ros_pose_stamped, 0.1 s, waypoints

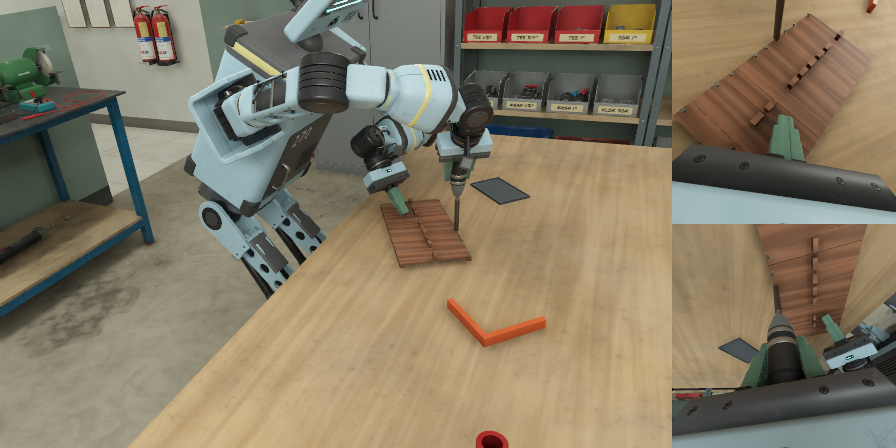R 548 -95 162, -23 40 -89, -86 -51 -1, 36. L 400 -58 27, 59 -34 -73, -50 -87 0, 0. Base. Camera 847 -1253 674, -42 78 -47, 89 44 -7
right_pose: {position: {x: 0.5482, y: -0.0952, z: 0.1624}, orientation: {x: -0.844, y: 0.482, z: 0.203, w: 0.119}}
right_gripper: {position: 0.0360}
left_pose: {position: {x: 0.3995, y: -0.0581, z: 0.0271}, orientation: {x: 0.900, y: -0.240, z: 0.353, w: 0.094}}
left_gripper: {position: 0.0000}
base: {forward: 0.0000, left: 0.0000, turn_left: 0.000}

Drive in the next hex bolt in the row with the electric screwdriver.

right_pose: {position: {x: 0.5487, y: -0.0955, z: 0.1560}, orientation: {x: -0.844, y: 0.482, z: 0.205, w: 0.116}}
right_gripper: {position: 0.0004}
left_pose: {position: {x: 0.3996, y: -0.0578, z: 0.0202}, orientation: {x: 0.902, y: -0.241, z: 0.346, w: 0.089}}
base: {forward: -0.0004, left: 0.0005, turn_left: 0.000}
